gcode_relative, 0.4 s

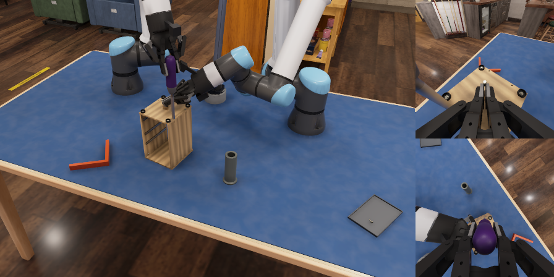R 480 37 377, 20 29 -94, 82 -57 0, 31. L 430 1 226, 44 -76 -49, -87 -50 0, 2. Camera 1363 506 845, -75 -30 -59, -37 93 0

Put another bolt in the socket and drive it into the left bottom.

T1 G91 G1 X-2.5 Y-4.1 Z48.5 A0.0 B0.0 C-1.0 S21.6
T2 G91 G1 X-0.1 Y0.0 Z3.0 A0.0 B0.0 C0.0 S0.2
